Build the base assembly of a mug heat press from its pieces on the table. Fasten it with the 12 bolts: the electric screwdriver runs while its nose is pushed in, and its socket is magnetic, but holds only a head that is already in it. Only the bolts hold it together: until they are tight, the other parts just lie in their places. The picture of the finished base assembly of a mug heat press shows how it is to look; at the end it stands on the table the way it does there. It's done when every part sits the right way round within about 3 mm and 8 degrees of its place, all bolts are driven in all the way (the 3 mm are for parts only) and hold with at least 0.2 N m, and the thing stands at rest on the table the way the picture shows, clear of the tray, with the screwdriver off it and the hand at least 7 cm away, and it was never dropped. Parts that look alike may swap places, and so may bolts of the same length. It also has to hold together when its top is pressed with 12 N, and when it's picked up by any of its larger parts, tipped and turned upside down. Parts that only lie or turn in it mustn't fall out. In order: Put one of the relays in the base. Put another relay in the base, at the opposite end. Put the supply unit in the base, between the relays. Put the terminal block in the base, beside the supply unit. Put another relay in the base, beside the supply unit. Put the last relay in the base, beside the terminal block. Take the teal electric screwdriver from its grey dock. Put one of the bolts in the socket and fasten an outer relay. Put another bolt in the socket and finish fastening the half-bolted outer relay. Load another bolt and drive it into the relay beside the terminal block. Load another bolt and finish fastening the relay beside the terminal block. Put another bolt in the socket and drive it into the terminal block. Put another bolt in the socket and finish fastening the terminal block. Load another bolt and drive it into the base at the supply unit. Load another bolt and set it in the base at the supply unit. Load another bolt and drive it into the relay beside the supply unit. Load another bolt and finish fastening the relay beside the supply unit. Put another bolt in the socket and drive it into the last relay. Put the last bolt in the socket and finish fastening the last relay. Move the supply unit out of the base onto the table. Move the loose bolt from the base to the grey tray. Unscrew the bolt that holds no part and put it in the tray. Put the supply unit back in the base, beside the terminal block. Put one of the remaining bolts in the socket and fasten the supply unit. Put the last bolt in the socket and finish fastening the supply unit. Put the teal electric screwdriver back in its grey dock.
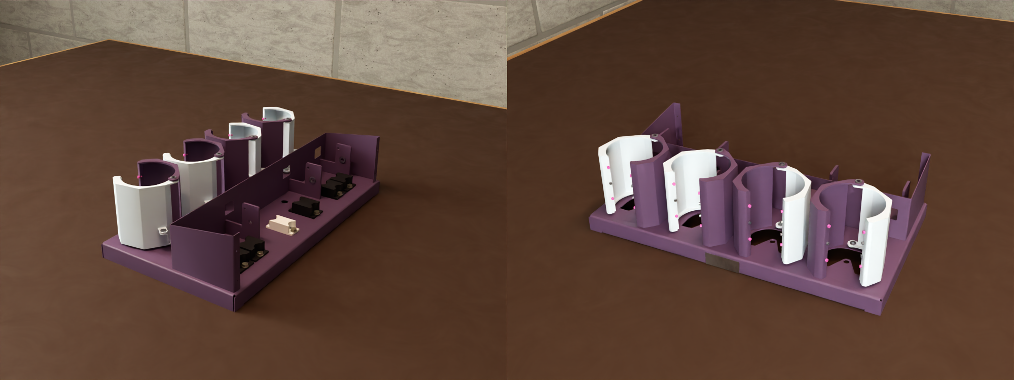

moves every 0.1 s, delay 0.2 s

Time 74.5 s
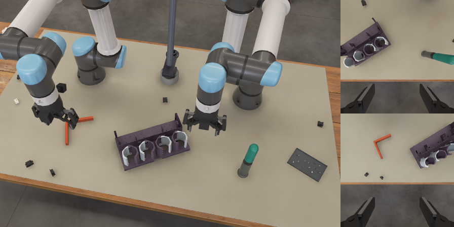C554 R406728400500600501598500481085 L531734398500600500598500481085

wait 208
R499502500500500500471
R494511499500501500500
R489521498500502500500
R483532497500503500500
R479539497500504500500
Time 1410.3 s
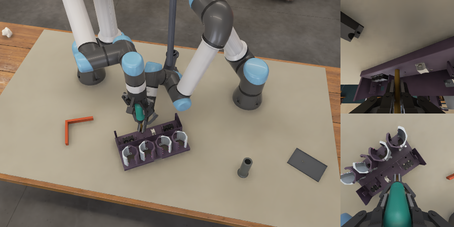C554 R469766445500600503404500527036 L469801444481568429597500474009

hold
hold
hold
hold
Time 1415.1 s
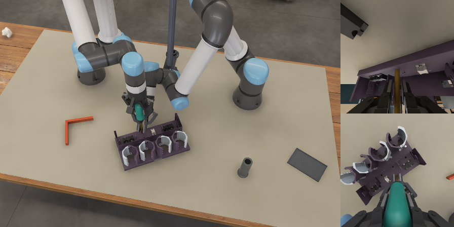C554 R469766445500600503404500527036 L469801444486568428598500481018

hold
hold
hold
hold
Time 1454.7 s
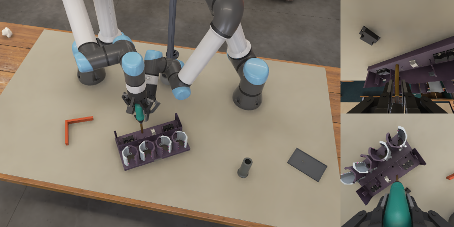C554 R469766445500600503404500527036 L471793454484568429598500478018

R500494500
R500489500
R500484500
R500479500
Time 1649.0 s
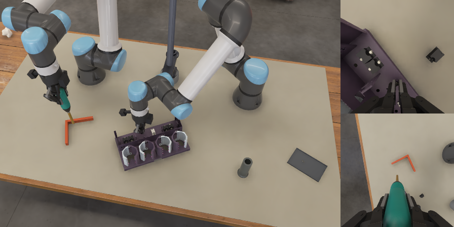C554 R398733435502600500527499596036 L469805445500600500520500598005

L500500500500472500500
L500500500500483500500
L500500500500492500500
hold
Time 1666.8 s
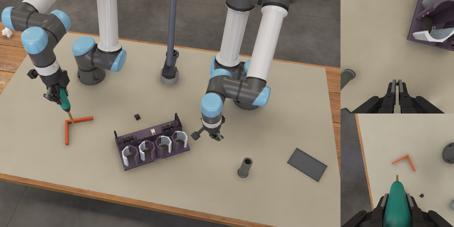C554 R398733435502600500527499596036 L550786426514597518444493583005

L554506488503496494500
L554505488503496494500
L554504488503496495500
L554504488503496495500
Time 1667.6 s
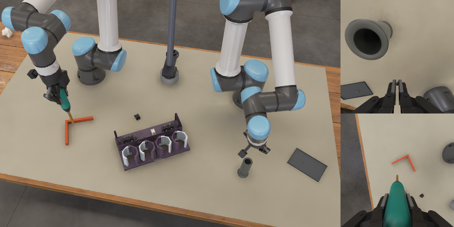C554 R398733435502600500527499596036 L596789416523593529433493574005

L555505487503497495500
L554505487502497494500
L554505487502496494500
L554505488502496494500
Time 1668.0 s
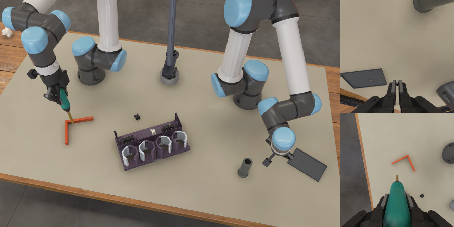C554 R398733435502600500527499596036 L620792411527590534429494570005

L554505487502497494500
L550507488502497495500
L541511491502498496500
L530516493501498496500
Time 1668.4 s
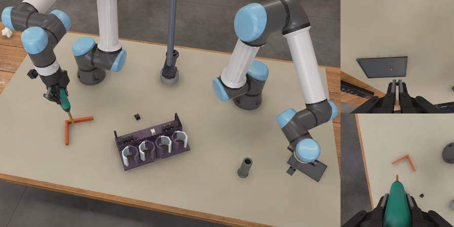C554 R398733435502600500527499596036 L643794405531587539424498565005

L518522496
L509525498
L503522499
L500514499
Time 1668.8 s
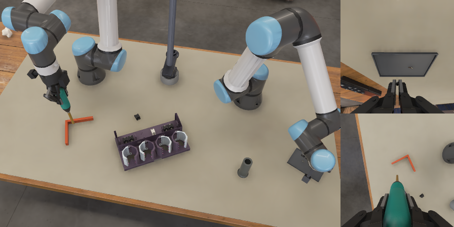C554 R398733435502600500527499596036 L657800402533584542422500562005

L499507500
hold
hold
hold
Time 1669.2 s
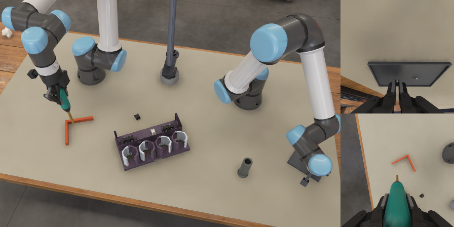C554 R398733435502600500527499596036 L657807402534584542422501563005

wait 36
L500502500
L500503500501500500500
L500503500
L500502500
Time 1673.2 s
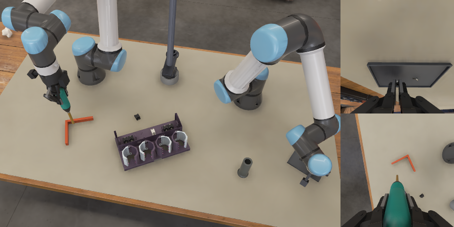C554 R398733435502600500527499596036 L657807402534584542422500563005

L500502500
L500502500
hold
L500500500500500500514
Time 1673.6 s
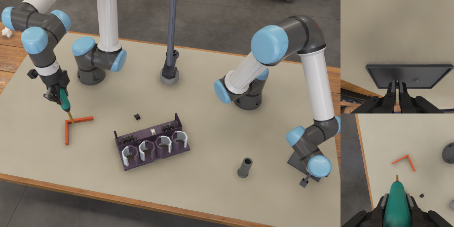C554 R398733435502600500527499596036 L657808402534584542422500563005

L500500500500500500506
hold
hold
hold
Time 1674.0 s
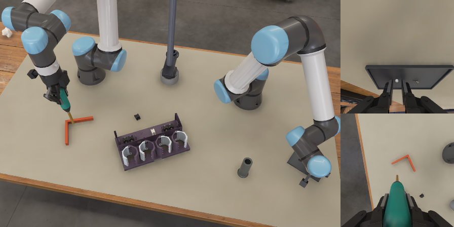C554 R398733435502600500527499596036 L657808402534584542422500563011

hold
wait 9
L500497500
L500488501499500500500
L501480504495500503503
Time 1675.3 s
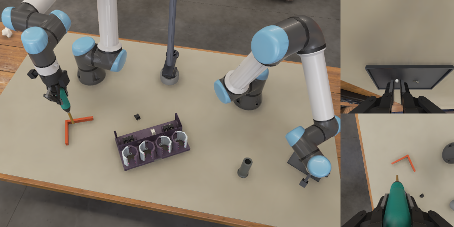C554 R398733435502600500527499596036 L657808402534584542422500563012

L503479513486500511503
L505482520478500518495
L505484522476500520500
L505487520478500518500
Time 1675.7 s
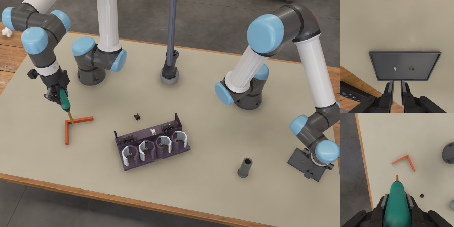C554 R398733435502600500527499596036 L658801406525592530422501563015

L503492514483500513500
L502495509490499508500
L501498504496499504500
hold
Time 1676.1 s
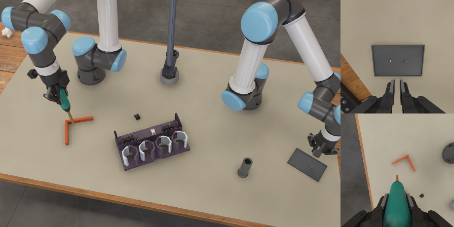C554 R398733435502600500527499596036 L660796413503600502422501563010

L500500501
hold
hold
hold
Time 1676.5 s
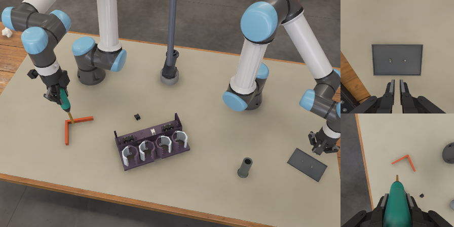C554 R398733435502600500527499596036 L660795414500600500422500562010

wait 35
L499500500500501500530
L491499502500503500500
L479497506500505500500
L465494510500509500500
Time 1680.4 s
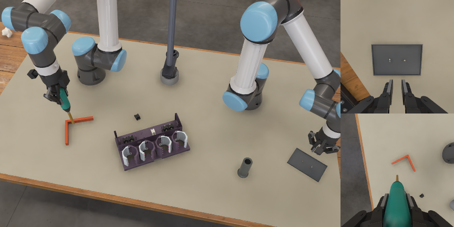C554 R398733435502600500527499596036 L659795414500600500423500563034

L455493513500513500500
L450492514500514500500
L449492514500514500500
L448492515500514501500
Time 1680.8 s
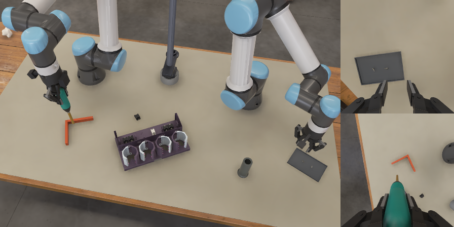C554 R398733435502600500527499596036 L643793419501600499433501574040

L448492516501514501500
L448491515501514501500
L448491514501514501500
L447491514500515501500
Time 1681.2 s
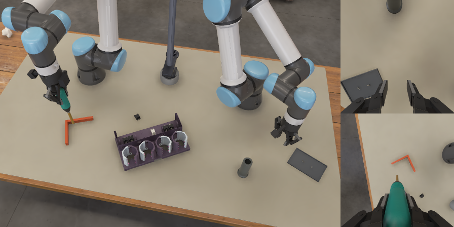C554 R398733435502600500527499596036 L621789426501600499450501587040

L447492514500515501500
L447492514501514501500
L448493514501514501500
L447494514500515502500
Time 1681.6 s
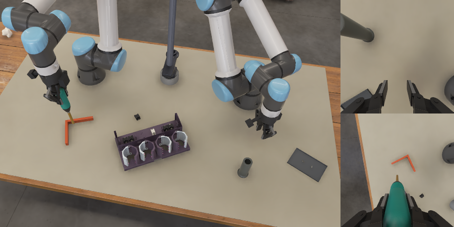C554 R398733435502600500527499596036 L598786432502600499470502595040

L446495514500515502500
L446496514501515501500
L447497514501515501500
L448497514501515502500
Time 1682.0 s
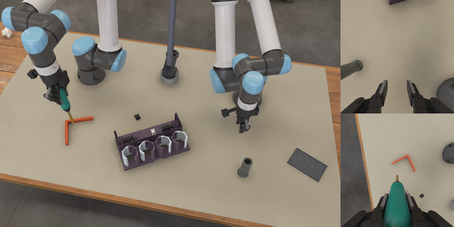C554 R398733435502600500527499596036 L575783438501600499492501600040

L447497515501515502500
L447498514500514501500
L447500514500514501500
L446501514501515502500
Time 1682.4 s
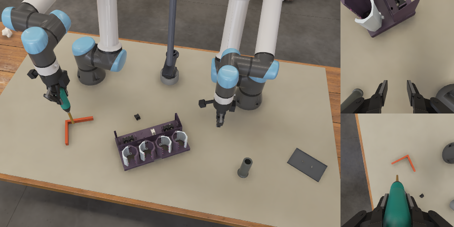C554 R398733435502600500527499596036 L552782445501600500514500599040

L445500515501515502500
L445501515500515502500
L447502514500515501500
L446503514501516501500
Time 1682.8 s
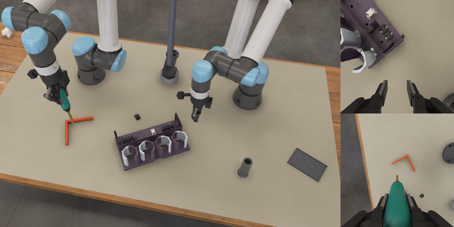C554 R398733435502600500527499596036 L529782451501600500536500593040

L446504514501516502500
L447504514500515502500
L446504515500515502500
L445504515501515501500
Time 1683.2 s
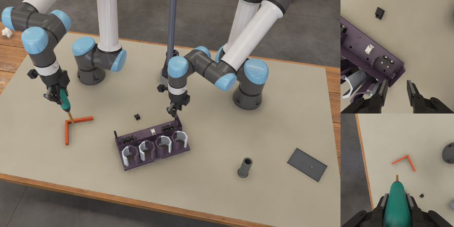C554 R398733435502600500527499596036 L506783457501600499557500582040

L446504514501515501500
L446504514501515502500
L447504514501515502500
L451509513500514501500
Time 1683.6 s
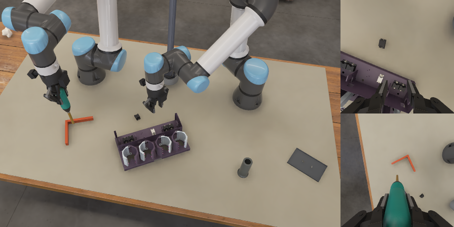C554 R398733435502600500527499596036 L483785464501600499574500568040

L458516511500512501500
L470524508500508501500
L483530504501504502500
L493527501501502502500
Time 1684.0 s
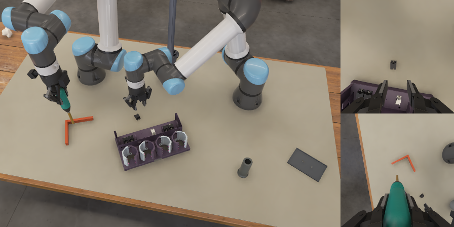C554 R398733435502600500527499596036 L464790469501600499585500552040

L498520500500501501500
L499510500
hold
hold
